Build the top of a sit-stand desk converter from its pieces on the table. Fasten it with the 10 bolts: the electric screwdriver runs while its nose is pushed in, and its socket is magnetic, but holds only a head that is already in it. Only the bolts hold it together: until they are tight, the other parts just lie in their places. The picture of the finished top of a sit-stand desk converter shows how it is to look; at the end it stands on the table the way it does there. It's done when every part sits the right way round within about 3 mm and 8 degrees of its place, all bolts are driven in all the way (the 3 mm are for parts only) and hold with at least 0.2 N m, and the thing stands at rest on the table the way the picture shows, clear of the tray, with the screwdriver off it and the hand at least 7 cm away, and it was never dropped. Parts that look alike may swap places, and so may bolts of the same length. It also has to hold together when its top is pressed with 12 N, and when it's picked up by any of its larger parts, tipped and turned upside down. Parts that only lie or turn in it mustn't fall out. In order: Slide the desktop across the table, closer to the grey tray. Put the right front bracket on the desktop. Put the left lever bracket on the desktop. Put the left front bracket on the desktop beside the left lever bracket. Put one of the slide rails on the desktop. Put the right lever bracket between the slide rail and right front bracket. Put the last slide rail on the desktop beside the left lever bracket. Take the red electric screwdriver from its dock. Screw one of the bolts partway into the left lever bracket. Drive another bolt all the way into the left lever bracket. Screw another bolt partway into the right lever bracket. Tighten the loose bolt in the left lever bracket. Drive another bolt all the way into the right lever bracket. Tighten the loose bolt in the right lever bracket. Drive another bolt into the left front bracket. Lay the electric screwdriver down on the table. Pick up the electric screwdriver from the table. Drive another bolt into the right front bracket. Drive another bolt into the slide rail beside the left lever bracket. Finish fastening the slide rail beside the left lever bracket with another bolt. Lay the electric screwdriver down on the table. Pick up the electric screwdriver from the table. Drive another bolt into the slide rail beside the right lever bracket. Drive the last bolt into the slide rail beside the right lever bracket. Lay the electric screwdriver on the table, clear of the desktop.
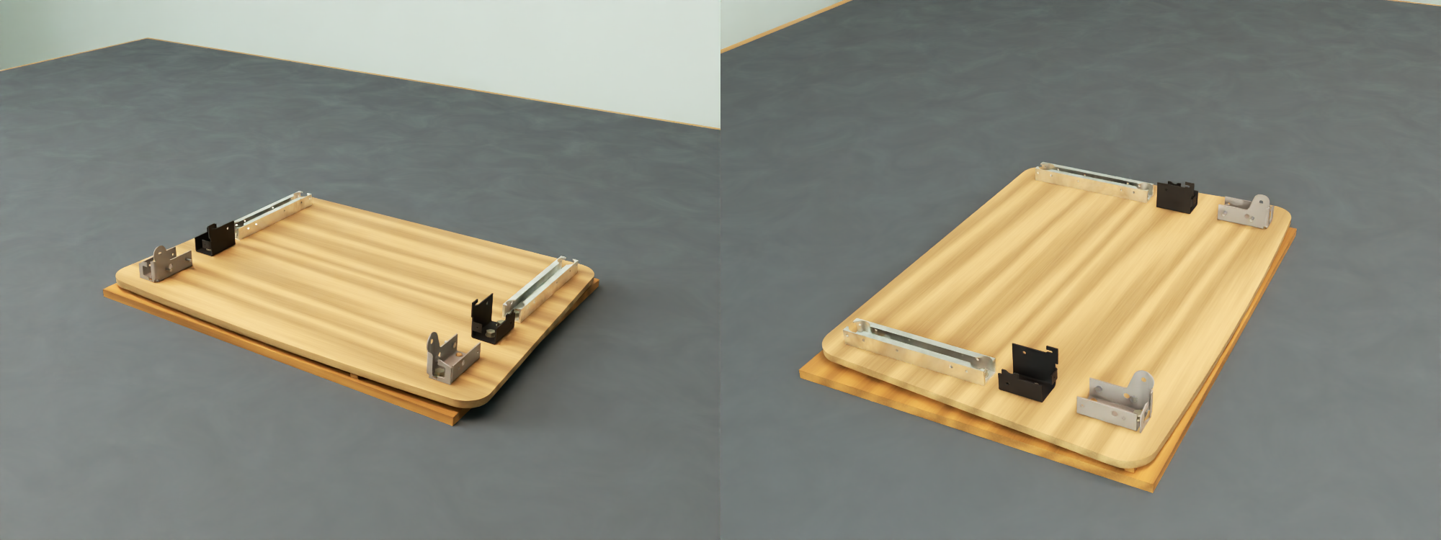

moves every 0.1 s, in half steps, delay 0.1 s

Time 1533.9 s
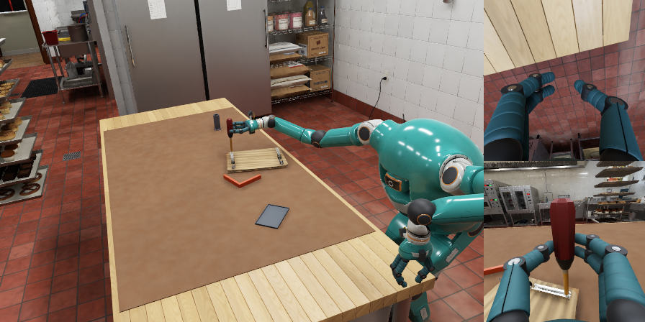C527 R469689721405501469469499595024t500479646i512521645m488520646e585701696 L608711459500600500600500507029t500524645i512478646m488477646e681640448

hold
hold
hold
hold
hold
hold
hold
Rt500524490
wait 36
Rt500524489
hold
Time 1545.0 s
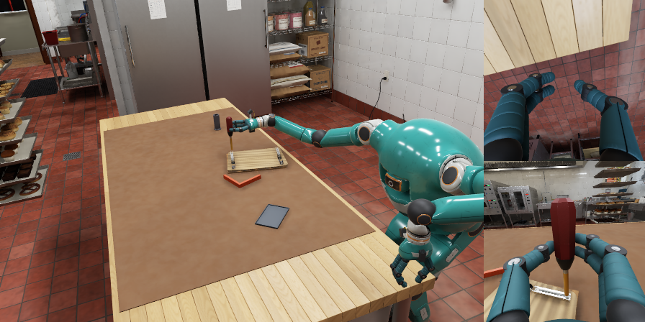C527 R469688721405501469469499595024t500479646i512521646m488520646e585701696 L608711459500600500600500507029t500524645i512478646m488477646e681640448

R500510500i500483494
R499514501
R499510501
R500506500
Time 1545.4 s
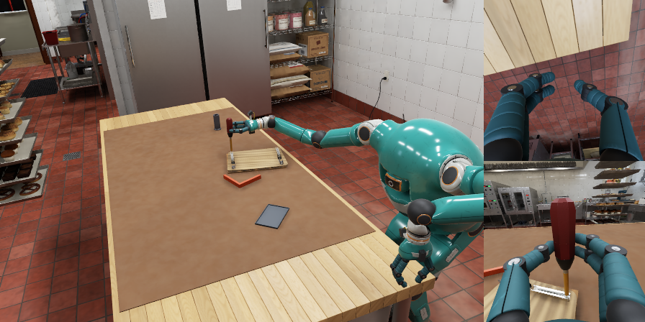C527 R469690721405500468468499595024t500479646i512521646m488520646e584701695 L608711459500600500600500507029t500524645i512478646m488477646e681640448

hold
hold
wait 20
R501500499
R501502499
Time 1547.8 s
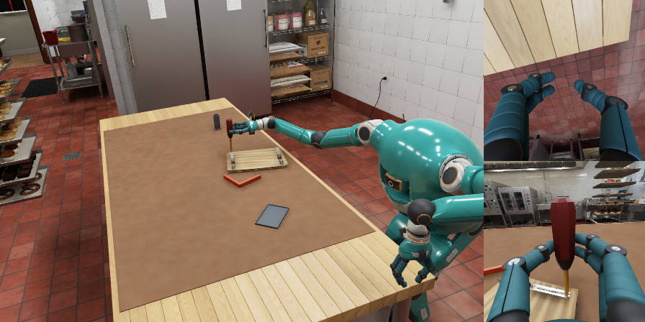C527 R469690721405500469469499595024t500479646i512521646m488520646e584702695 L608711459500600500600500507029t500524645i512478646m488477646e681640448

R503502500
R503502500m500482494
R500502500
R500502500
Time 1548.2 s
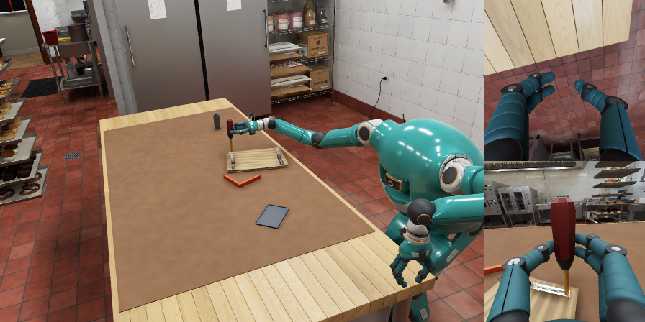C527 R470691721405500469469499595024t500479646i512521646m488520647e585702695 L608711459500600500600500507029t500524645i512478646m488477646e681640448

hold
R500502500
R500502500
R500502500
